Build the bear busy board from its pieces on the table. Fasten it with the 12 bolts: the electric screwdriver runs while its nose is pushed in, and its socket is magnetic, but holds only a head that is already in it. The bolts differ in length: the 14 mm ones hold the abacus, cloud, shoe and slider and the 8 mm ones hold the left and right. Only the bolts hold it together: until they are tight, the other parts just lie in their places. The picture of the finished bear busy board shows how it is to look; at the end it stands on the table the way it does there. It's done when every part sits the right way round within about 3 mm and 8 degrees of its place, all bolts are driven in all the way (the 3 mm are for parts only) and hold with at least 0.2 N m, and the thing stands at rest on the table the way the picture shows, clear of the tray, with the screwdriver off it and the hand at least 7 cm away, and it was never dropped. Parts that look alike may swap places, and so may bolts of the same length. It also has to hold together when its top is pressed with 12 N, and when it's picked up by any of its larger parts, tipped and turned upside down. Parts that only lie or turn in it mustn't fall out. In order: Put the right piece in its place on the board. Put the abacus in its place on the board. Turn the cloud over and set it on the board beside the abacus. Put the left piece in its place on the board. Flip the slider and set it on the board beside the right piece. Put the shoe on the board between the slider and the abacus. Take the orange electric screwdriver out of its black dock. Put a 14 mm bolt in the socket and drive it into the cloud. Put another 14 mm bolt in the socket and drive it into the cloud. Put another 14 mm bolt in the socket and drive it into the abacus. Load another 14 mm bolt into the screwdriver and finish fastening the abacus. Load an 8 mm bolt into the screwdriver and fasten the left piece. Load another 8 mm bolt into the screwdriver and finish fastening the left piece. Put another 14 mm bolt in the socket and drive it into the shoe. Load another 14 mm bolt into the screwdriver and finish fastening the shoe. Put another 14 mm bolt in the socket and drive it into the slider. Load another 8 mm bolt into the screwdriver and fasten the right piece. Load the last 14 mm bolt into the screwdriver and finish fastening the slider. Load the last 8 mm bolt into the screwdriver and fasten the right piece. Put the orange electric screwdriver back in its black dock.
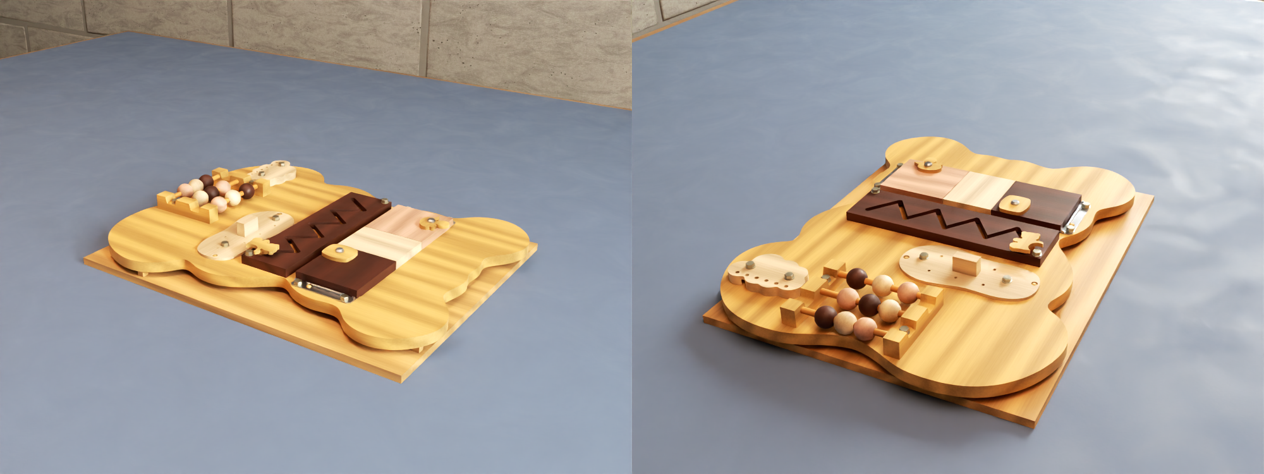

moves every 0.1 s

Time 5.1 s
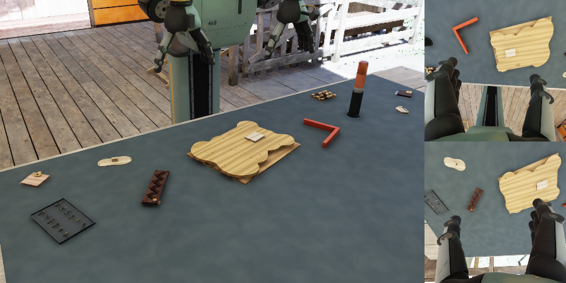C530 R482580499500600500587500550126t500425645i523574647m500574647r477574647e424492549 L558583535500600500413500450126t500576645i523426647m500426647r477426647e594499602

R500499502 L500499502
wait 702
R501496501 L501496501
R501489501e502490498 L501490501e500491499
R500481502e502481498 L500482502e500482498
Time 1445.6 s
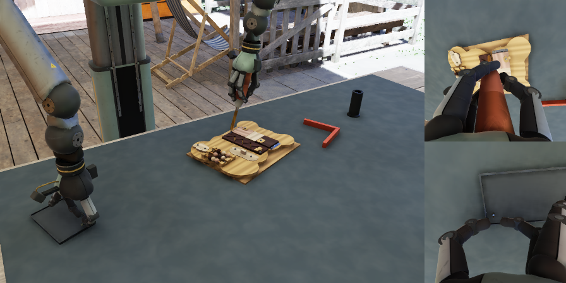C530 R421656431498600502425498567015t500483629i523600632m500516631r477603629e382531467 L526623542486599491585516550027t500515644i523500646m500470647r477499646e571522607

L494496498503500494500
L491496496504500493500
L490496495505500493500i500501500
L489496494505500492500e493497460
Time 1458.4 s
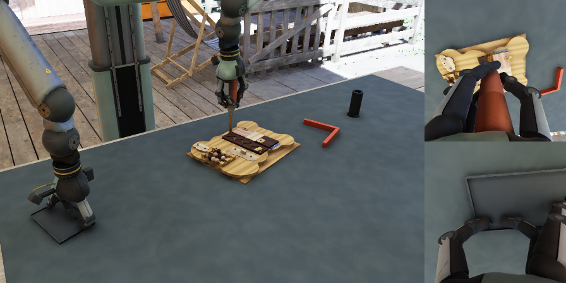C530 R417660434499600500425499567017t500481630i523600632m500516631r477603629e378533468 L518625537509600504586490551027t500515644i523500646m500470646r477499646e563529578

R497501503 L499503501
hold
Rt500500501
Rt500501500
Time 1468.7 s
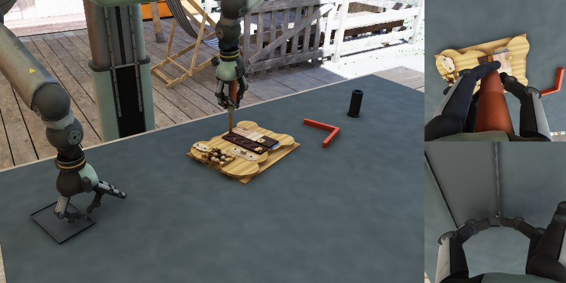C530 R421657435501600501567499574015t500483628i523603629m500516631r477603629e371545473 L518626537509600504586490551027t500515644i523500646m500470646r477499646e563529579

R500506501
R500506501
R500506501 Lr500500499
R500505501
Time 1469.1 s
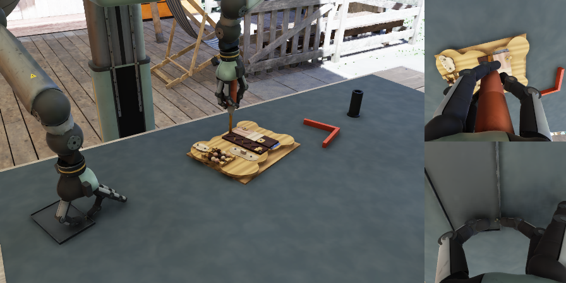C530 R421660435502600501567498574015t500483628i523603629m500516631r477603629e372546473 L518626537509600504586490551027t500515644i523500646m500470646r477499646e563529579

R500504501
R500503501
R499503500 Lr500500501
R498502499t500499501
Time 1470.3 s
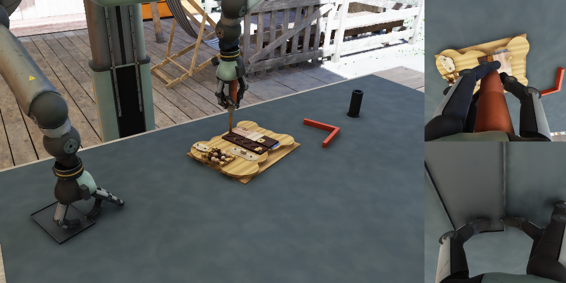C530 R420660434502600501566498575021t500484628i523599632m500523631r477599632e373547473 L518626537509600504586491551027t500515644i523500646m500470646r477499646e563529579

Ri500495504r500495504
hold
Ri500496503r500496503
Rr500497502 Lr500500501
Ri500498501
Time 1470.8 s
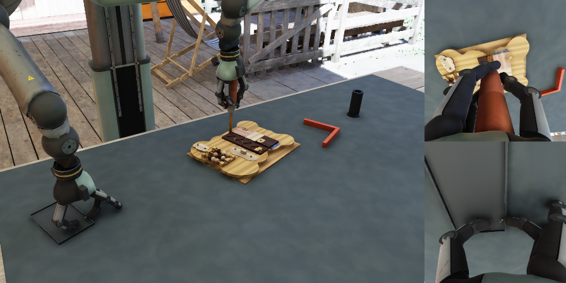C530 R419660433502600501566497575023t500484628i523594636m500524631r477594636e373547473 L518626537508600504586491551027t500515644i523500646m500470646r477499645e563529579

Re500512506
hold
hold
R494500498 L499504501
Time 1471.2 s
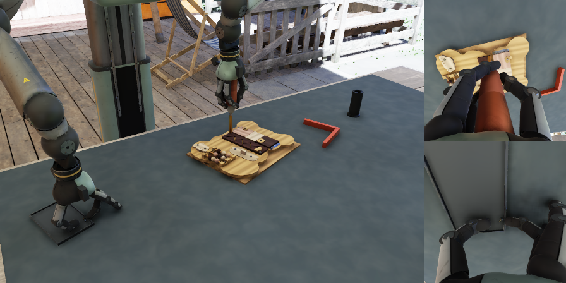C530 R419660433502600501567497575022t500484628i523593636m500524631r477593636e372549475 L518626537509600504586491551027t500515644i523500646m500470646r477499646e563529579

hold
R495504498 L499503501
hold
R495499498
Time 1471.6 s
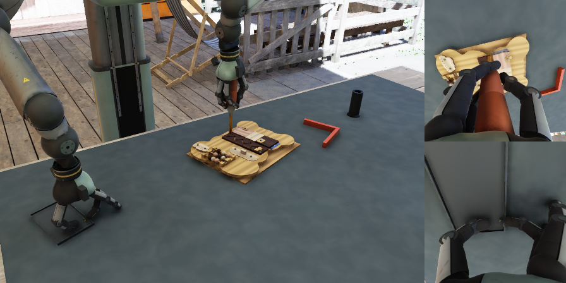C530 R419660433502600501567497575022t500483628i523593636m500523631r477593637e372549475 L518626537509600504586491551027t500515644i523500646m500470646r477499646e563529579

R495492498500500501500 Lr500500499
R496489497501494502500
R498490497502485504500 L499503501500500500500
R502502504500503499500m500497499
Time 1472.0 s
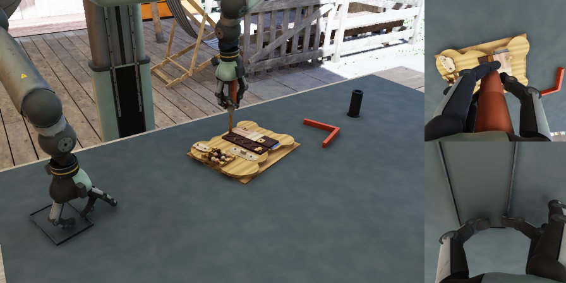C530 R418657431499600503558498581015t500483629i523593636m500516630r477593637e373547473 L518626537509600504586490551027t500515644i523500646m500470646r477499645e563529578

L500503502r500499501
R498502502499505499500
R500498500t500501499m500499500
hold
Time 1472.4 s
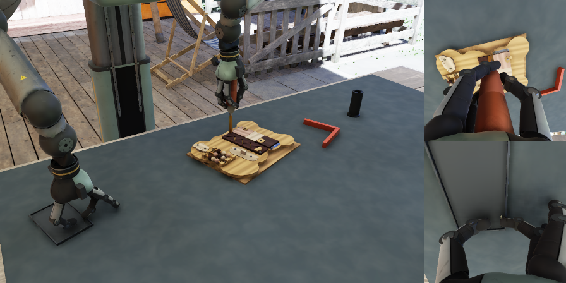C530 R418659432502600502566497575014t500484629i523593636m500515630r477593637e371548474 L518626537509600504586490551027t500515644i523500646m500470646r477499646e563529579

hold
Rt500501500m500499500
hold
Rt500501500
R500499501500499500500t500501500m500499500
R501497501501491502500t500501500
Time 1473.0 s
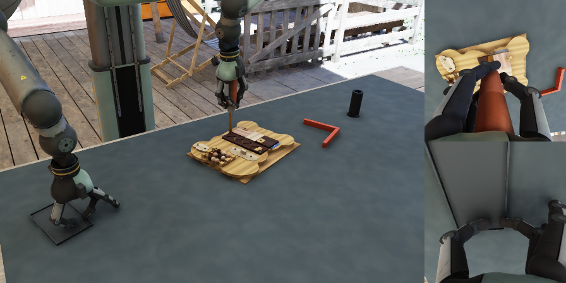C530 R418659433501600502564498576011t500485628i523593636m500514629r477593637e371548475 L518626537509600504586490551027t500515644i523500646m500470646r477499646e563529579

R502494501503480505500
R504492501505476506500t500501500m500499500
R504492501505477506500t500501500
R502495501503485504500
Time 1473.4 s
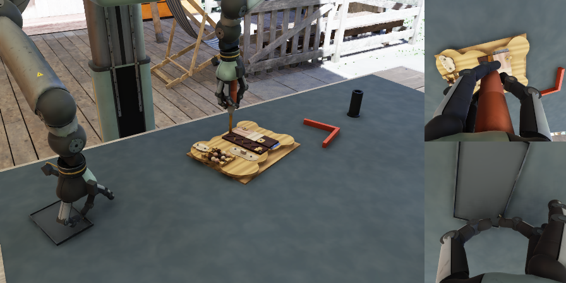C530 R420656432492599507536496593009t500486628i523593636m500513629r477593637e381546472 L518626537509600504586491551027t500515644i523500646m500470646r477499646e563529579

R500497501t500501500m500499500
Rt500501500
hold
Rt500501500
Rt500501500m500499500
hold
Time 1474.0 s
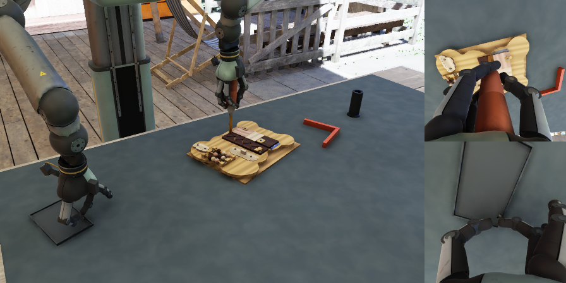C530 R419656432491599508534496594007t500487628i523593636m500512629r477593637e383546472 L518626537509600504586490551027t500515644i523500646m500470646r477499646e563529579

Rt500499500i500508494m500500501r500509493
hold
Ri500508494
hold
Ri500502498
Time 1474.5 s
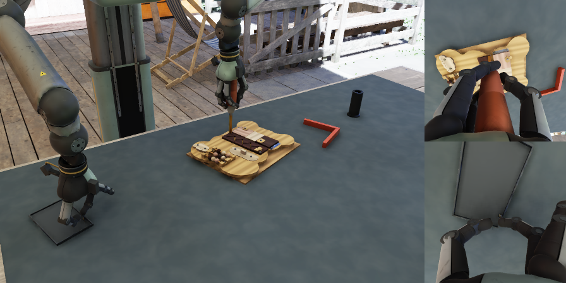C530 R419656432491599508534496594008t500486628i523602629m500512630r477602630e383546472 L518626537509600504586490551027t500515644i523500646m500470646r477499646e563529579

Rr500501499
hold
hold
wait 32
R500500501500506500500
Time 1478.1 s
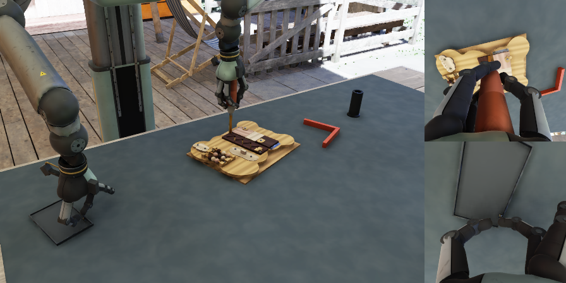C530 R419656432491599508534496594008t500486628i523603629m500512630r477603629e383546472 L518626537509600504586490551027t500515644i523500646m500470646r477499646e563529579

R500500502500521498500
R500501503501534497500
R499502503502542497500
R500502502502542497500 Lr500501500
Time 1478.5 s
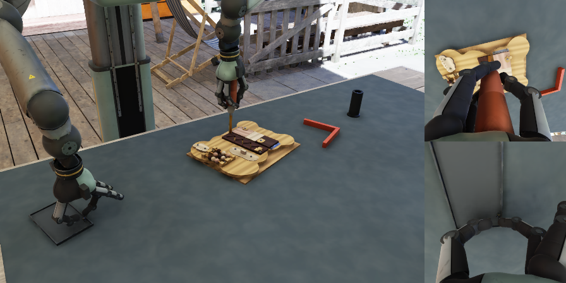C530 R420656433499599512572493569008t500486628i523603629m500512630r477603629e380548473 L518626537509600504586491551027t500515644i523500646m500470646r477499646e563529579

R499502502503539498500
R500501502504530499500
R501500502502515499500
hold
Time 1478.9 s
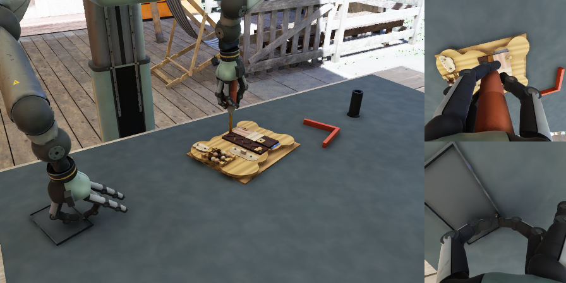C530 R420657433507599514594489532008t500486628i523603629m500512630r477603629e377551475 L518626537509600504586490551027t500515644i523500646m500470646r477499646e563529579

R499498501500500500500
R500498501
hold
hold
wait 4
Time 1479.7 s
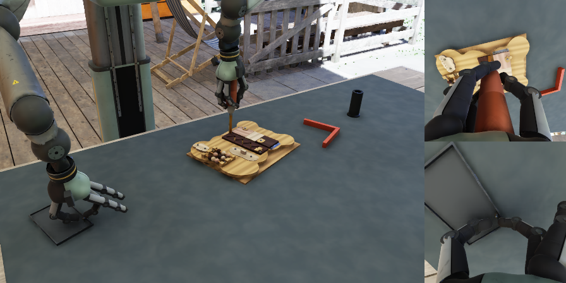C530 R420657433507599515594489532008t500486628i523603629m500512630r477603629e377551475 L518626537509600504586490551027t500515644i523500646m500470646r477499646e563529579

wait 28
R500502502500502500500
R499506503499504500500
R499509503
R500510502
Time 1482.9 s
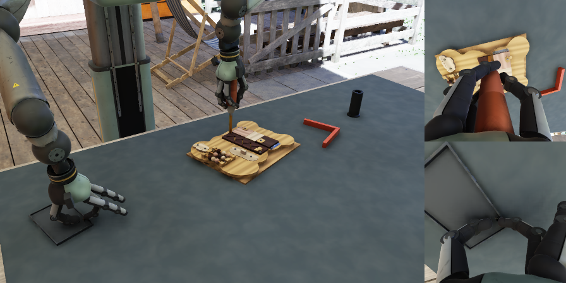C530 R420660434507599514595489528008t500486628i523603629m500512630r477603629e377552476 L518626537509600504586491551027t500515644i523500646m500470646r477499646e563529579

R500510502
R499507502t500500501
Rt500499502
Rt500499503
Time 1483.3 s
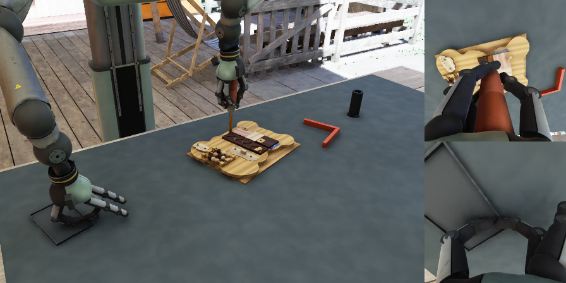C530 R420660434507599513595489528006t500487627i523603629m500511627r477603629e378552476 L518626537509600504586491551027t500515644i523500646m500470646r477499646e563529579

R498507502 L499504501
Rm500502504
R499506502t500498504 L500503501r500499500
Rm500502505
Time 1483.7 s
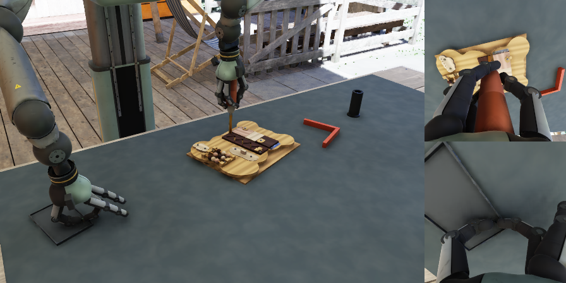C530 R420660434507599513595489528006t500487628i523603629m500511628r477603629e378552476 L518626537509600504586491551027t500515644i523500646m500470646r477499646e563530579

hold
Rt500497504m500503505
Rm500503506
Rt500497504m500504506
R498506502
Rm500505507
Rm500506506
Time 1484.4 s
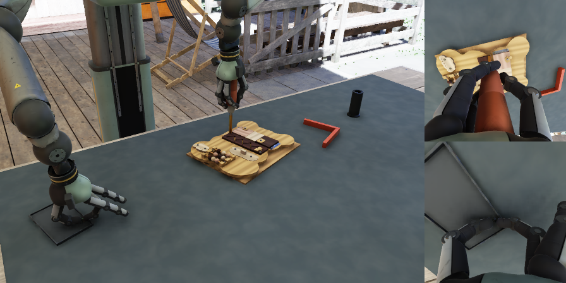C530 R420660434508599513595489528005t500487629i523603629m500510630r477603629e378552476 L518626537508600504586491551027t500515644i523500646m500470646r477499646e563529579

hold
R498509502t500497503m500507506
R498508502t500498502m500504505
R498507502t500504500m500498502
Rt500505500m500496501
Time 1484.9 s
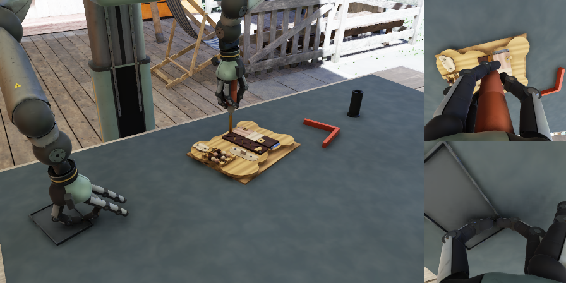C530 R420660434508599513595489528003t500488629i523603629m500509629r477603629e378552476 L518626537508600504586491551027t500515644i523500646m500470646r477499646e563529579

R498506502
Rt500504500m500497501 L499503501
Rt500498501m500501501
Rt500500499i500498502m500498499r500498502
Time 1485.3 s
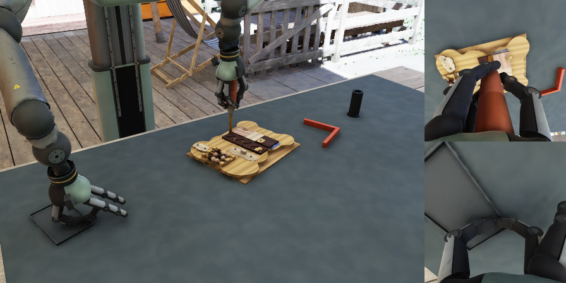C530 R420660434507599513595489528000t500491628i523603629m500506629r477603629e378552476 L518626537509600504586491551027t500515644i523500646m500470646r477499646e563530579

Rt500502498i500494505m500495497r500494505
Rt500502499m500495498
R499504503i500494505m500496499r500494505e506509505
Ri500494505r500494505
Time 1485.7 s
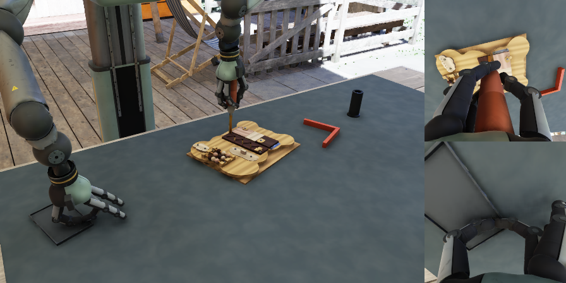C530 R420660434507599513595489528000t500491627i523596634m500506628r477597634e378554477 L518626537509600504586491551027t500515644i523500646m500470646r477499646e563529579

Ri500493505r500494505
R499503503i500493505r500493505
R499500503i500493504
R499496503i500493504
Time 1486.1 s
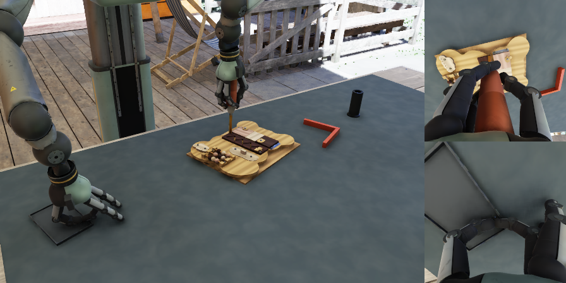C530 R420660434507599514595489528000t500491628i523588640m500506629r477589640e378554477 L518626537509600504586491551027t500515644i523500646m500470646r477499646e563529579

R499491502i500493504r500497502
R500487502t500503499i500493504m500495498r500497502
R500484502500501500500i500493503
R500486501
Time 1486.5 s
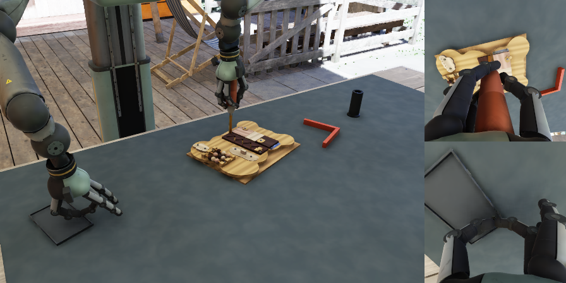C530 R420655434507599513595489528000t500491628i523580644m500505629r477586642e374553476 L518626537509600504586490551027t500515644i523500646m500470646r477499646e563529579

Ri500496501
Rt500504498
hold
hold
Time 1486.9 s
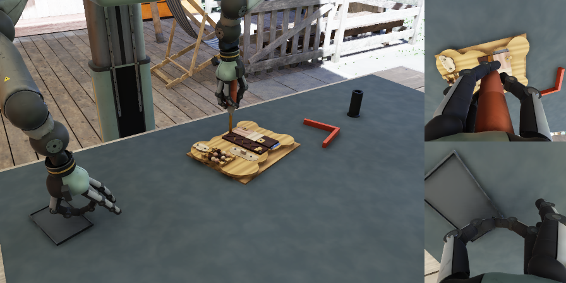C530 R420654434507599514596489528000t500491628i523577645m500506630r477586642e373552476 L518626537509600504586490551027t500515644i523500646m500470646r477499646e563529579

hold
hold
hold
hold
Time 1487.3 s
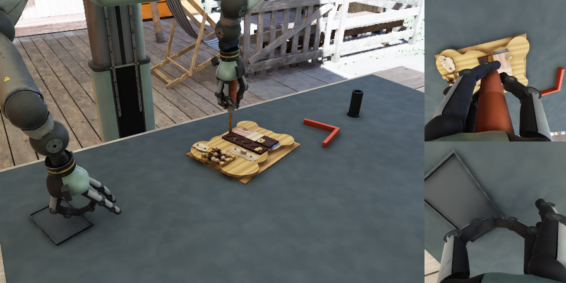C530 R420654434507599514596489528000t500491628i523577645m500506630r477586642e373552476 L518626537509600504586490551027t500515644i523500646m500470646r477499646e563529579

hold
hold
hold
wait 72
R500495502 L500501501
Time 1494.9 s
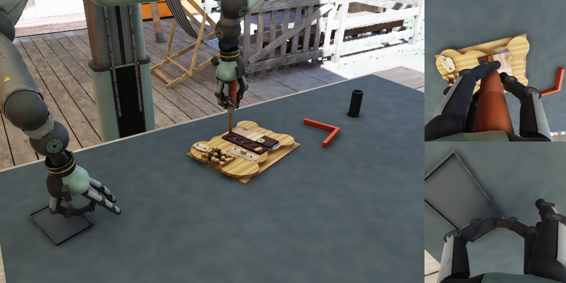C530 R420654434507599514596489528000t500491628i523577645m500506630r477586642e373552476 L518626537509600504586490551027t500515644i523500646m500470646r477499646e563529579

R500485502 L500496501
R499478501501502499500 L500490501e501488496
R499477501502506498500e491489495 L500483501e502479494
R499479503504511497500 L499474500r500501500e502471493
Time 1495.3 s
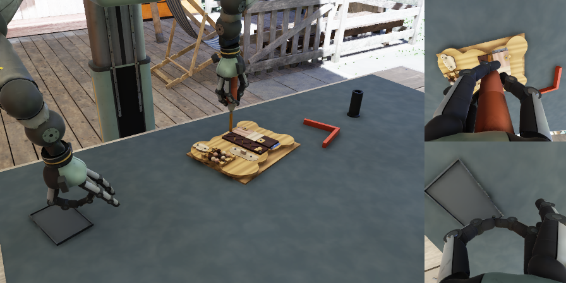C530 R420647434509599515596488523000t500491628i523577645m500506630r477586642e369549475 L518622537509600504586491551027t500515644i523500646m500470647r477499646e563525578

R498483505506517495500e488491498 L497467499e501464492
R497488507508522494500 L493466494499500502500e498460489
R497491506511526493500e488494500 L485474484498500504500e494465486
R498493506514528493500e489491499 L478484476496500506500e490472481
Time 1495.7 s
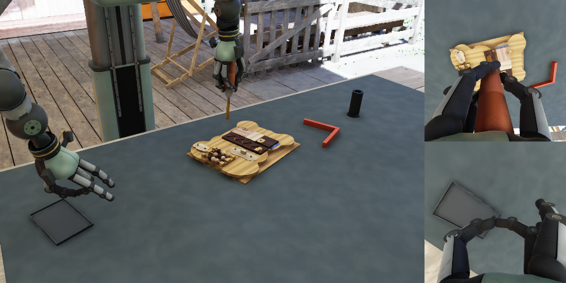C530 R419641437523595521597478490000t500491628i523577645m500506630r477586642e362546475 L515609533506600502586494551027t500515644i523500646m500470647r477499646e563509573

R498493505515528494500e490491499 L473492469495500507500e489485480
R497494506516528494500 L469496465495500509500
R497493506517527494500 L466498465495500509500
R497494507519526495500e499504503 L466498466494500509500
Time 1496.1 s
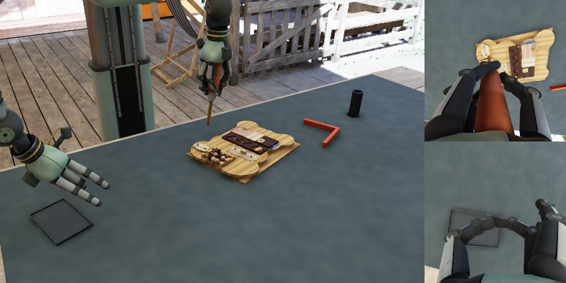C530 R419638438542586529581478446000t500491628i523577645m500506630r477586642e356545477 L501607518494600496586507551027t500515644i523500646m500470647r477499646e558507564

R497494507520525496500 L466497466493499509500
R498494507520523497500e504500499 L468496466494499509500
R499495507518519497500e504498497 L469497464494500509500
R499495504514514498500 L470498464494500509500
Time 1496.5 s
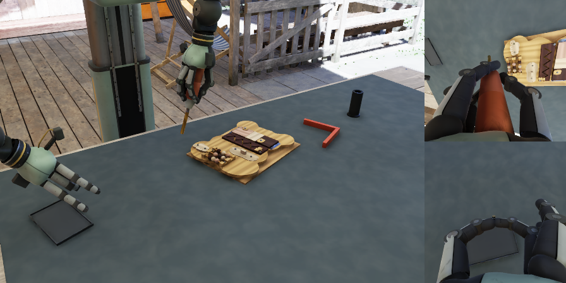C530 R418636440558574535557495418000t500491628i523577645m500506630r477586642e355545477 L486607502481597488583523550027t500515644i523500646m500470647r477499646e552511557

L470498464493500509500
L470498465493500509500
R500498503500500500500m500494497 L470498466494499509500
R500498503 L469499466494499509500
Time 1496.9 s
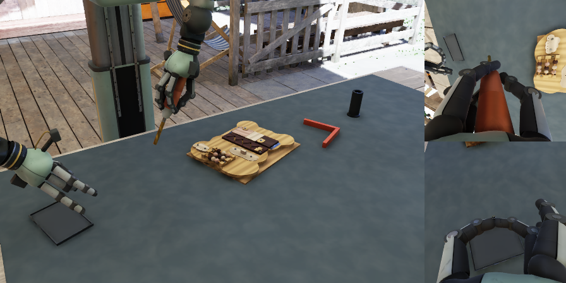C530 R418636441561571536552500414000t500491628i523577645m500506630r477586642e356545477 L472606486468592479579538548027t500515644i523500646m500470647r477499646e546517551

L468499465494500509500
L470499467494500509500e482514486
L470498467493500509500
L470498468494500509500
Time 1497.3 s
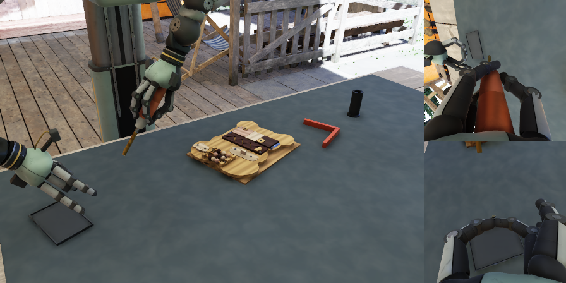C530 R418636441561571536552500414000t500491628i523577645m500505630r477586642e356545477 L458607470456585472573552544027t500515644i523500646m500470647r477499646e538524544

L469498467494499509500
L470500470495499507500e474512485
L475504478496500505500
L482508486
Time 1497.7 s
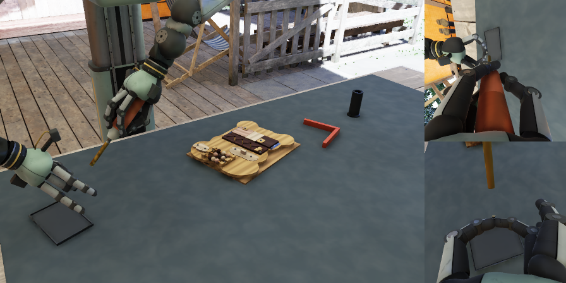C530 R418636441561571536552500414000t500491628i523577645m500505630r477586642e356545477 L444607457447578467566563541027t500515644i523500646m500470647r477499646e527529539

L486512492499500501500
L490511495
L496505499
hold
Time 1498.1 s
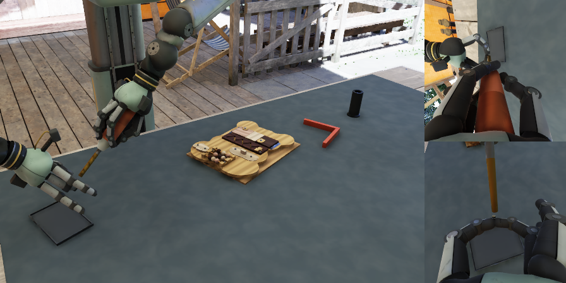C530 R418636441561571536552500414000t500491628i523577645m500505630r477586642e356545477 L440612454446577466566563540027t500515644i523500646m500470647r477499646e522533536

L501498502
hold
hold
R500498502
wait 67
L500499502
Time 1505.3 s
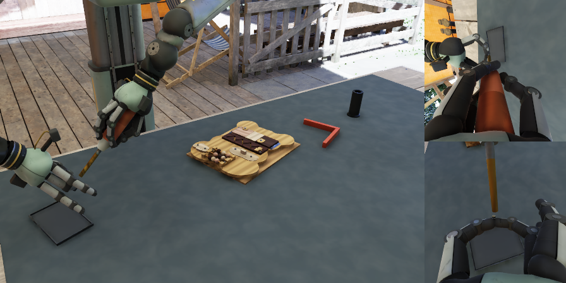C530 R418635441561571536552500414000t500491628i523577645m500505630r477586642e356545477 L440612454446577466566563540027t500515644i523500646m500470647r477499646e522533536

L497500503
L496501503
L497500502
L499499501
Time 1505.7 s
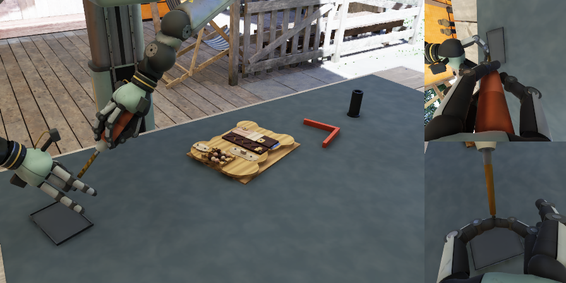C530 R418635441561571536552500414000t500491628i523577645m500505630r477586642e356545477 L438613454446577466566563540027t500515644i523500646m500470647r477499646e521533536

L500499500
L500500500
L499500500
L499500501
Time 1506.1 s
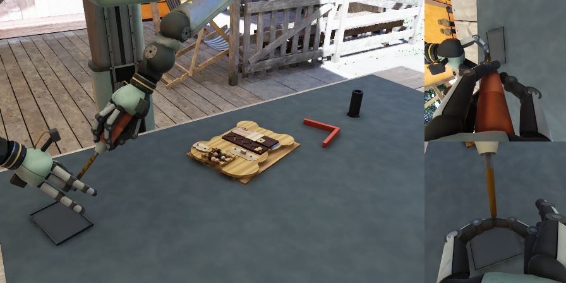C530 R418635441560571536552500414000t500491628i523577645m500505630r477586642e356545477 L438614453446577466566563540027t500515644i523500646m500470647r477499646e520534536

L498500501
L498501501
L497502501
L497502501
